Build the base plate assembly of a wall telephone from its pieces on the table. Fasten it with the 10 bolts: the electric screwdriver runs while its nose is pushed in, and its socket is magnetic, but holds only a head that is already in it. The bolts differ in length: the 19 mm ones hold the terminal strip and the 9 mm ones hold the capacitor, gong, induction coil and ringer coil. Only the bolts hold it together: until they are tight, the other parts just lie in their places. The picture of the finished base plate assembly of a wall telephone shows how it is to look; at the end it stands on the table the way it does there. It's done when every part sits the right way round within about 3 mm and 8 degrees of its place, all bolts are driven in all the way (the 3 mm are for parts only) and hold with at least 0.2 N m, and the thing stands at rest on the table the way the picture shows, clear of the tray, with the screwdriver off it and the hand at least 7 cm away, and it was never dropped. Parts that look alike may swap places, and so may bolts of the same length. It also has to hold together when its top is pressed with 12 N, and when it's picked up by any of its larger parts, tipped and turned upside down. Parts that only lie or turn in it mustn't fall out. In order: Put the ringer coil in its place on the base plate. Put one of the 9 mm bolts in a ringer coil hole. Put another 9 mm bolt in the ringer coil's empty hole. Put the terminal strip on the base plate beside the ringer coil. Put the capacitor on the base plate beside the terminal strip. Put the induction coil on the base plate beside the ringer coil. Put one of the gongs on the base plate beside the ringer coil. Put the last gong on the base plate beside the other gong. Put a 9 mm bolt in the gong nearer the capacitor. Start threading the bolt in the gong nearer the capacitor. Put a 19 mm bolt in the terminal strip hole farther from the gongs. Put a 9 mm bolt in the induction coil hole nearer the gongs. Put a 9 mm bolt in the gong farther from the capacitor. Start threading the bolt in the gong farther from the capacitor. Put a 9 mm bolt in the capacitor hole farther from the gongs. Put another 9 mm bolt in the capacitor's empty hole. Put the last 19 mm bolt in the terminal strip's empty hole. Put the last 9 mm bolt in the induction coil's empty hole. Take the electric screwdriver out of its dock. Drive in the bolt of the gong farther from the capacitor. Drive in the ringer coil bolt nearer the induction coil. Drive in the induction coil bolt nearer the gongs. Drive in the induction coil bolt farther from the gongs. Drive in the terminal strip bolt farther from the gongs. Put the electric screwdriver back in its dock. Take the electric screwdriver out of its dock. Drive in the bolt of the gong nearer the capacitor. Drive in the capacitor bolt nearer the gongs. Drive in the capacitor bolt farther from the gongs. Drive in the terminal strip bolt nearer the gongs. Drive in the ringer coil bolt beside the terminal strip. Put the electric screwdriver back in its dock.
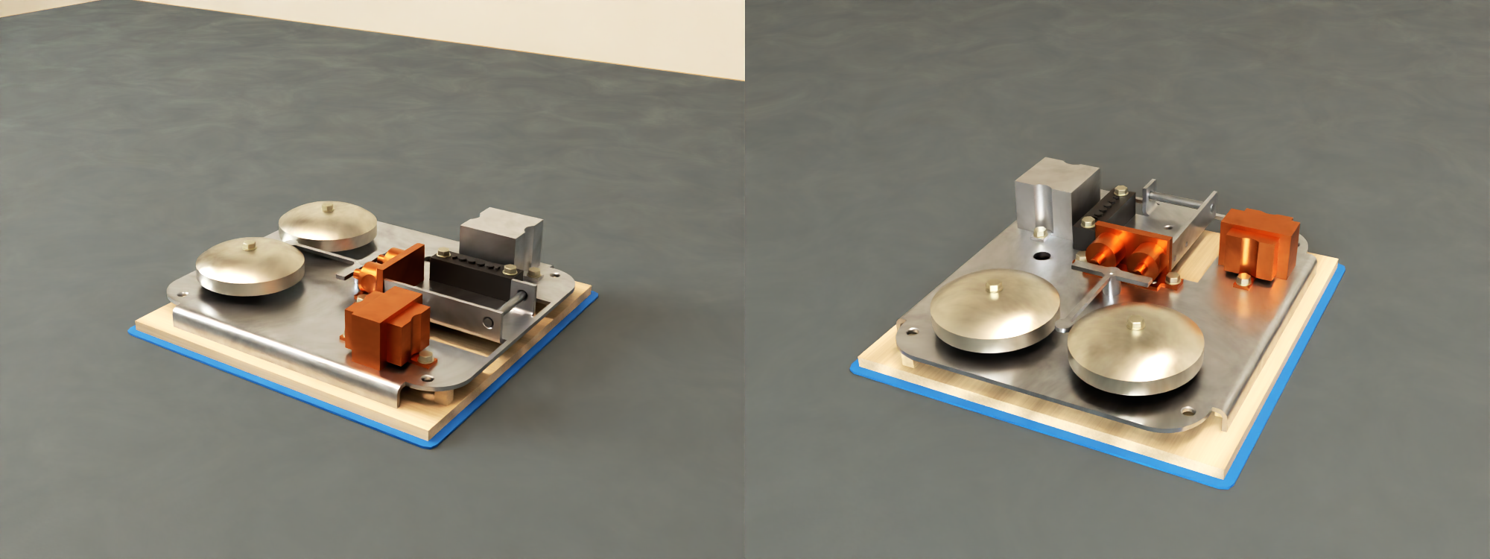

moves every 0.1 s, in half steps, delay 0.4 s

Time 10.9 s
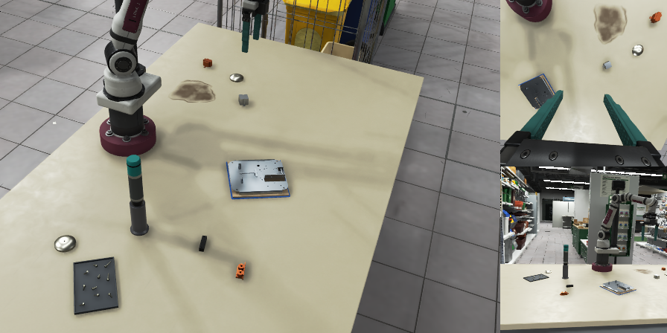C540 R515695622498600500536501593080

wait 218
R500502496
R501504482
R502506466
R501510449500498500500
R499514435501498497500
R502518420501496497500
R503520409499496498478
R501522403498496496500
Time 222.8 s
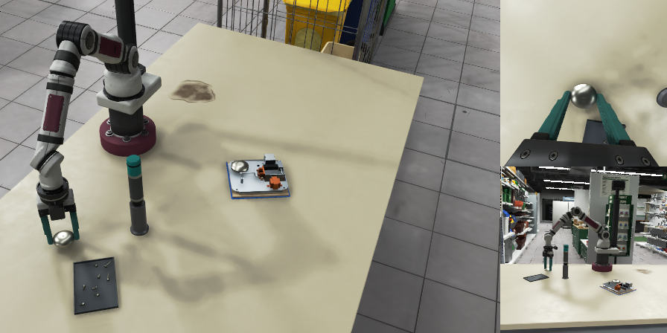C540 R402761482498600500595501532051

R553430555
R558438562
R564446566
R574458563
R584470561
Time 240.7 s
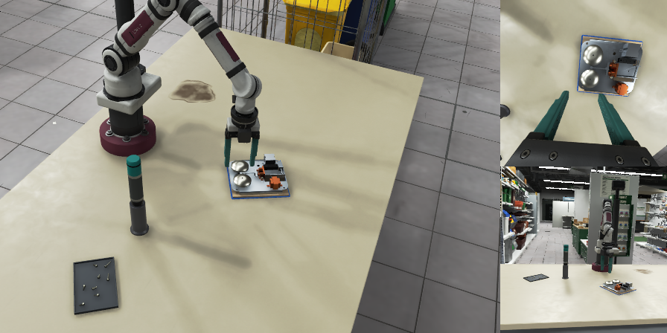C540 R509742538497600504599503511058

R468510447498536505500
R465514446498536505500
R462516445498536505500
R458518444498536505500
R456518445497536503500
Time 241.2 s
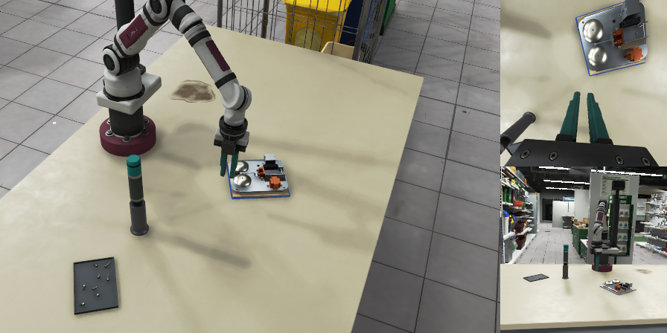C540 R502741525495600506598506480014

R454516446497536503500
R452510447497536503500
R450506446495536504500
R450506446495536504500
R450504446497536503500
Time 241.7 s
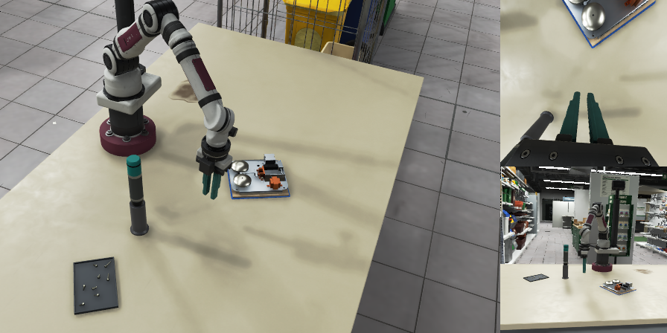C540 R489746509493599508583510445014

R449500450496536502500
R448498453495536502500
R446494452495536502500
R444490453495536502500
R445488454495536502500
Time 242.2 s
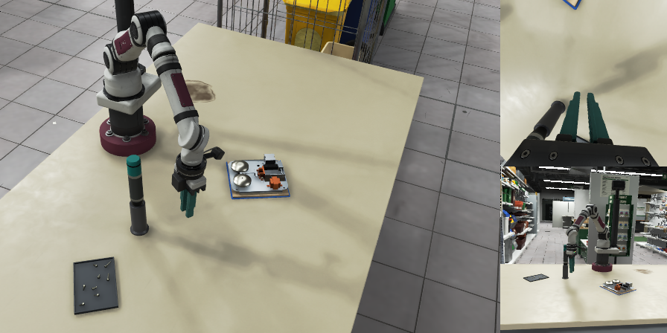C540 R476747494493599509558511419014

R444488457495536502500
R443486460495534502500
R442488462494534501500
R442492462494536501500
R443496464496536500500
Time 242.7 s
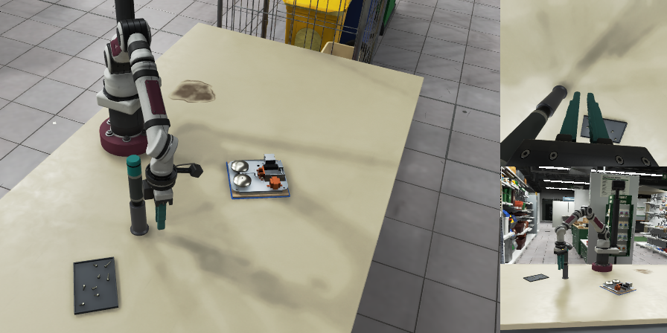C540 R461745482495600507527508404014

R442498469496536500500
R444502472496536500500
R446512476496536500500
R447522480495536498500
R450530485495534498500
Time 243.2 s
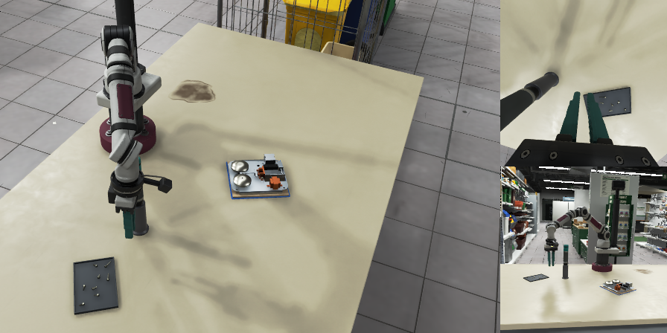C540 R445743471497600505493505400014

R458540488497530497500
R469550490497524497500
R482556493497516499500
R492552497
R500544500
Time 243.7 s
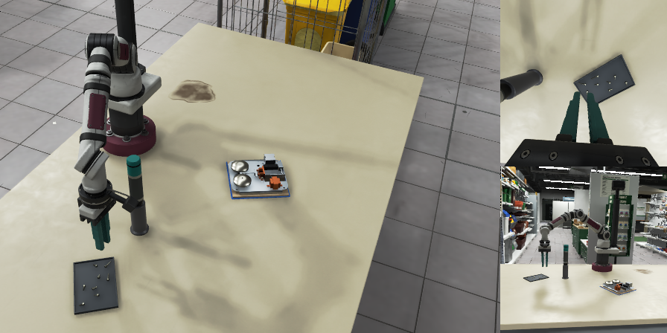C540 R430748466500600502460502408014

R501532502498500501500
R501520502
hold
R500502500
hold
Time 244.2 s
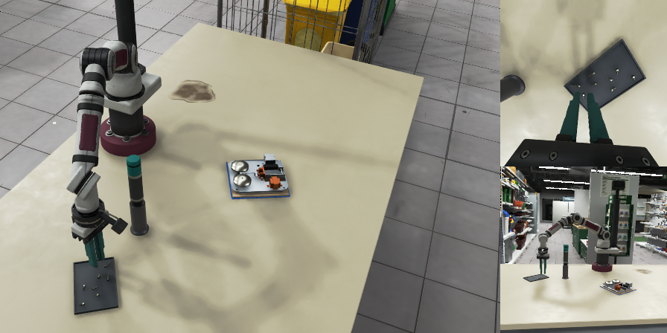C540 R427762465501600501451502413014

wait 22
R500502500
R502506499
R501512497500498500500
R502512499
R500508500
R500506500
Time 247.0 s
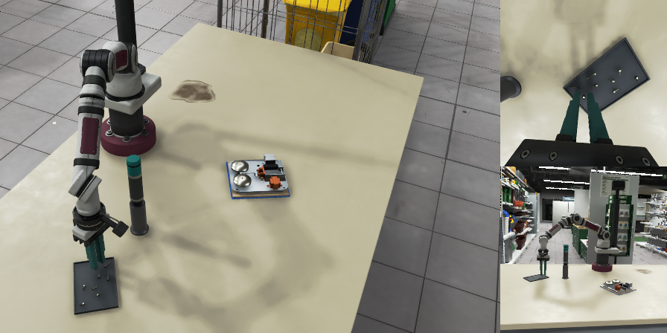C540 R427764465501600500451501413014

R500504500
R500502500
hold
R500500500500500500486
hold
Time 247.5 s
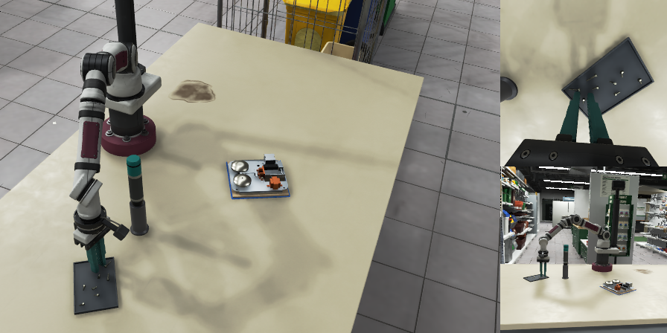C540 R427767465501600500452501412014

hold
hold
hold
hold
hold
hold
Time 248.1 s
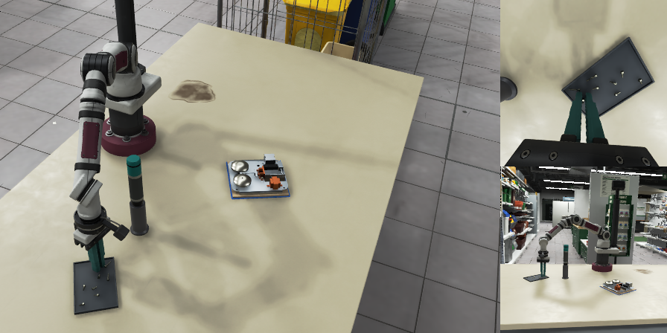C540 R427767465501600500452501412006

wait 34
R500498500
R499486498
R499470498
R500454500
R506440499501498497500
R528432503502494495500
R553432507504488489500
R576442512503484483500
R589452518504480479500
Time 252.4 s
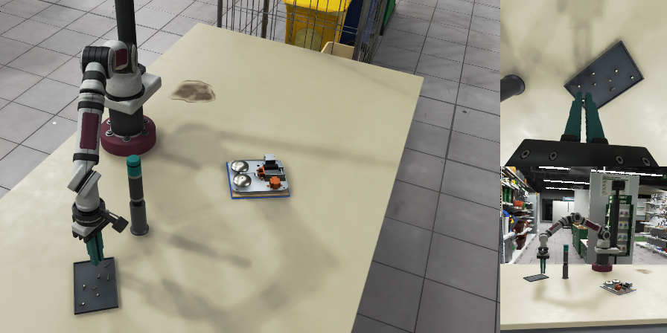C540 R427759465502600500452501412006

R595464526505476476500
R595474537504476474500
R595476547503476472500
R593476553500476471500
R591482558500476471500
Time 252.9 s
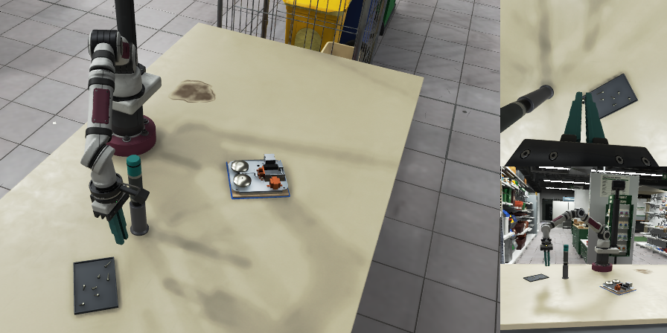C540 R445743468514599503466508406006

R590488561500478471500
R588492566500480471500
R584494572500480471500
R575494580500480471500
R568492588503480472500
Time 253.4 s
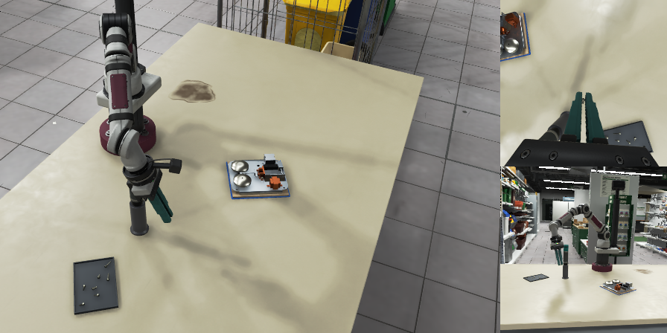C540 R468737480534594508488513402006

R560492591505482472500
R552490593505482472500
R542486595505482472500
R535484598507482471500
R531486600506482469500
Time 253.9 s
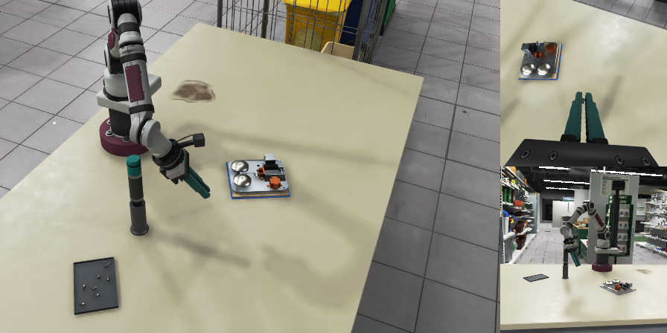C540 R492735503556581517512513402006

R529492601505484467500
R528500597507484466500
R524506590507484466500
R528516582508484468500
R530528577508486468500
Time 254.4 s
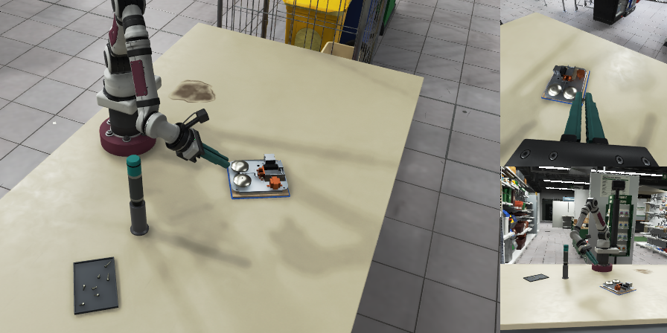C540 R502731529572562529530510405006

R526538567509490470500
R521548558508494473500
R513558544504496481500
R507564530502498490500
R503560516
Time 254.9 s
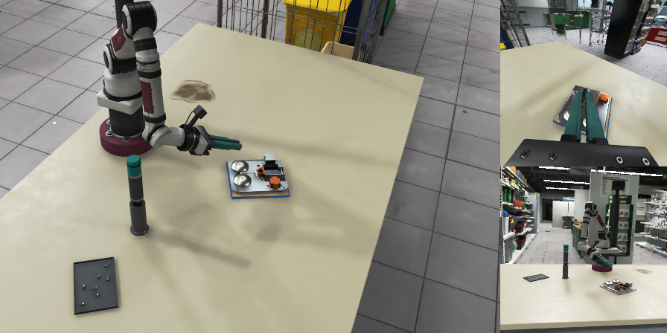C540 R510735552583536543544504410006

R500550504
R498536501
R497522499
R497512499
hold
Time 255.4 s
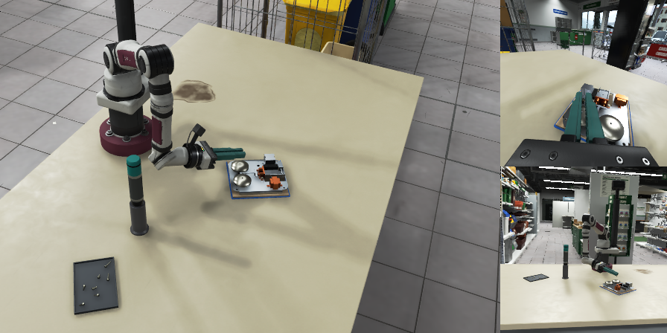C540 R513750561585524546547501412006

hold
hold
R500500500499500498500
hold
hold
hold
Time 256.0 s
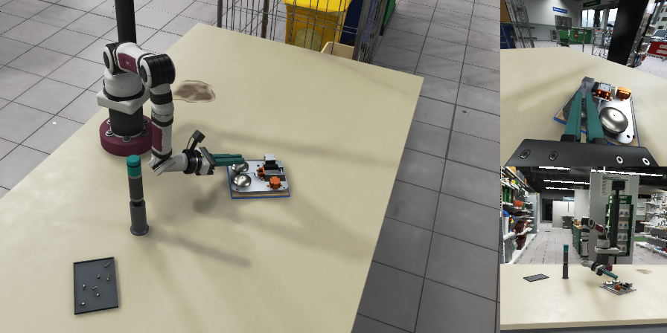C540 R512755561585525546547501412006

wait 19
R499502498
hold
R498502501
R498502501
R500504500
hold
R500500500
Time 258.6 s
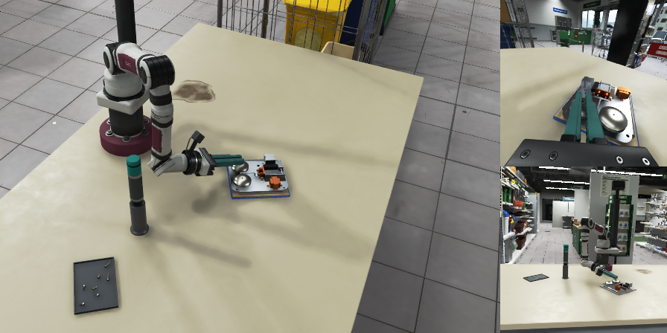C540 R512755561586524546547500412006

hold
hold
hold
hold
hold
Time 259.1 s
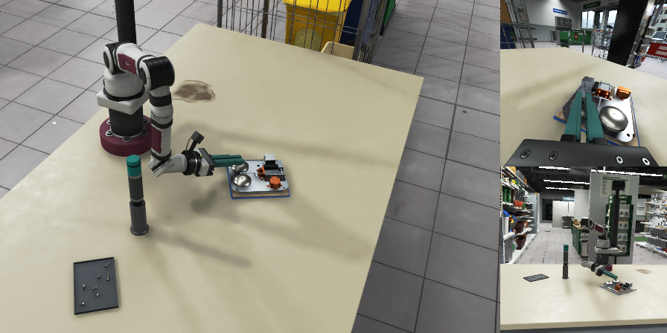C540 R512755561586524546547501412006

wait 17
R501500502
hold
R501498502
hold
hold
R502502499
hold
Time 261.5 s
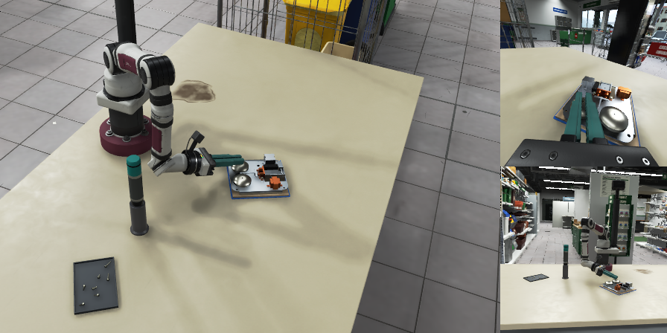C540 R512755561586524546547500412006

hold
R497502499
hold
R498502501
R500502500
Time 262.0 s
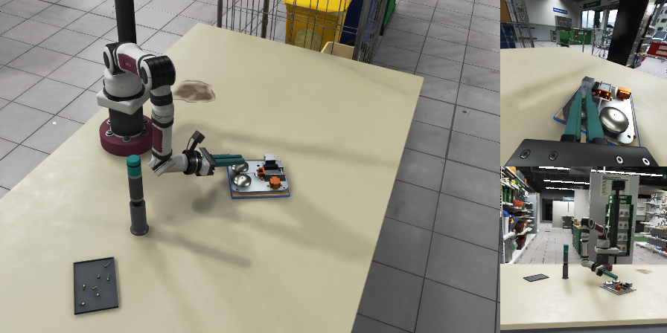C540 R513755561586524546547500412006

R500502500
R500504500
R499504498
R499502498
R500502500
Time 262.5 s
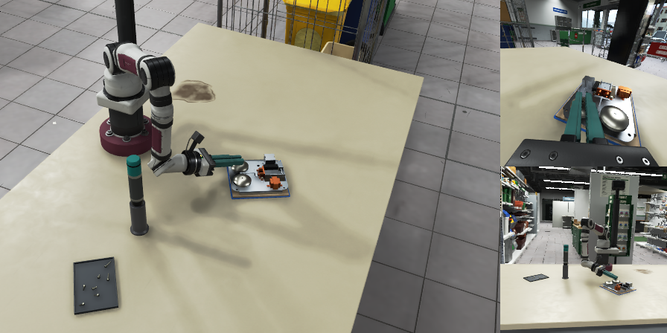C540 R512756561586524546547500412006

hold
hold
hold
hold
hold
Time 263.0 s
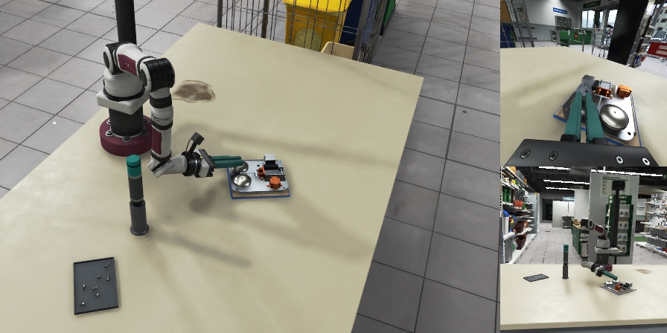C540 R512756561586524546547500412006

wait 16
R500500500500500500514
R500500500500500500505
hold
hold
R497498499
R489492494
R481482491
R483460492
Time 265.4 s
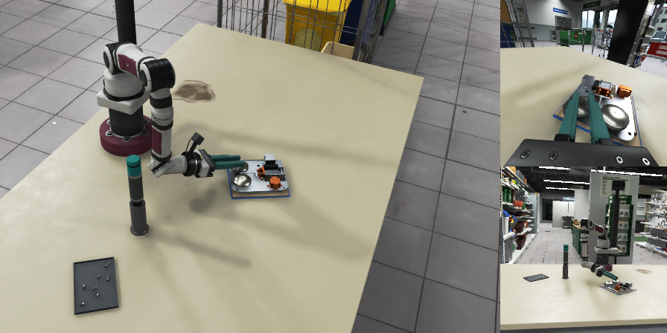C540 R512757561586524546547500412011

R493442494498498501500
R500440500491488504500
R501446506482478508505
R501458506475476509500
R502472504475476509500
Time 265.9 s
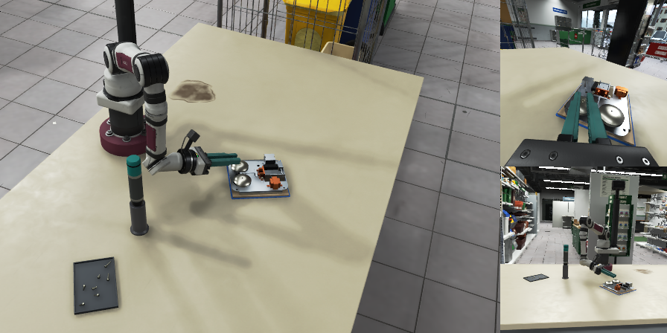C540 R509752559586524545547500412011

R502482504476474511500
R502488505474474511500
R501494506475476513500
R498498505476476515500
R497500503476476515500
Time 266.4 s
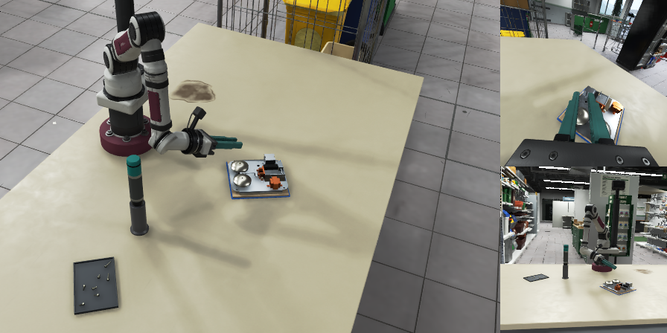C540 R509740560576537553559491420016

R500502500475476513500
R502504499475478513500
R502504499476478515500
R502502499474478516500
R500502500473478514500
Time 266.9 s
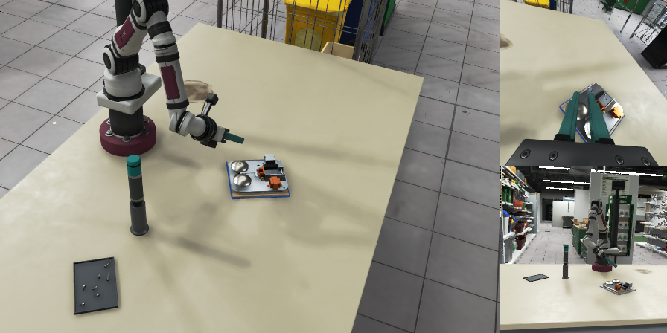C540 R509738561555561557580483442016

R500500500473478514500
R500498500473476514500
R501498502475476513500
R501498502475478513500
R499498498473478512500
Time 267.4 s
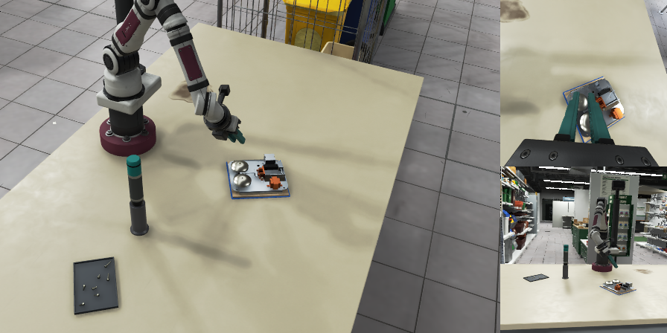C540 R509739561533581549592484465016

R501498497472478510500
R505504496472478510500
R507508495473478508500
R507516495474476505500
R505526498476474506500
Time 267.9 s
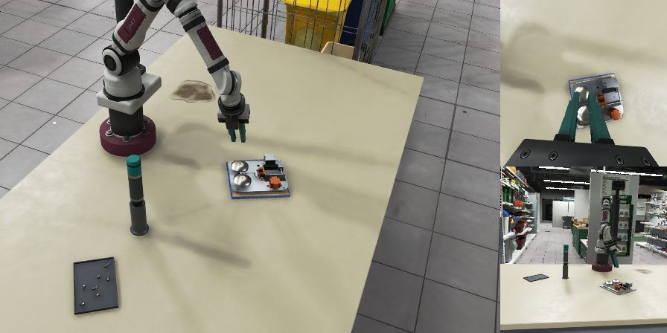C540 R509738561514593534599489487016

R506542499480478504500
R507554501484482503500
R503554501490490502500
R500548500
R498536501
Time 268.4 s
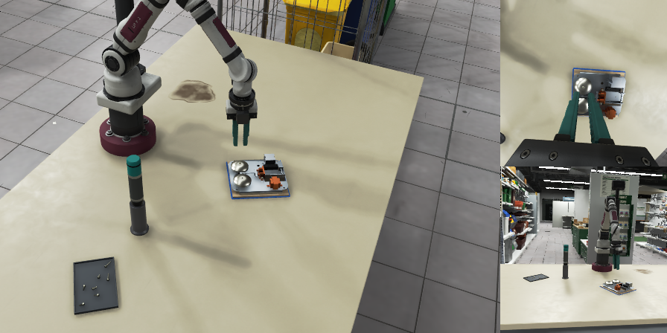C540 R510742560501600508599498514016

R498524501
hold
R500502500
hold
hold
